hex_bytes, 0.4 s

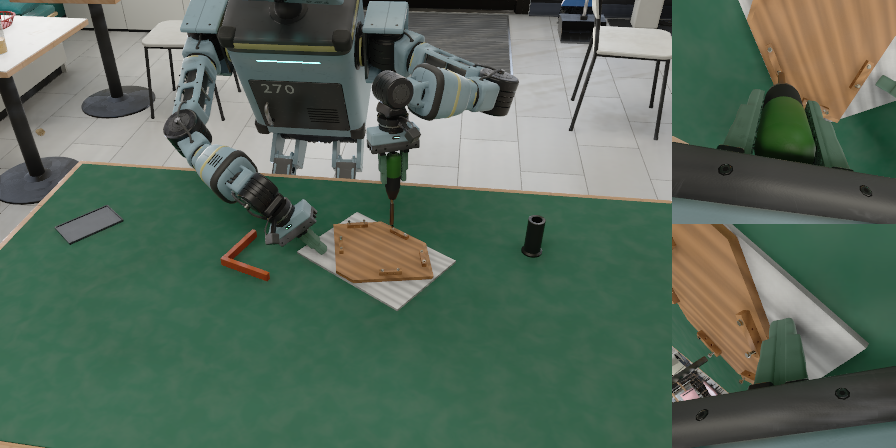R -70 971 1249, 65 76 -3, -76 65 3, 0. L 104 813 1307, 2 99 -10, -97 -1 -23, 36. Base. Camera 1752, -2 59 81, 100 4 0

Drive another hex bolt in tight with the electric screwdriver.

800800800800800800FFF7F77E481C81E8046C6CB4800800800
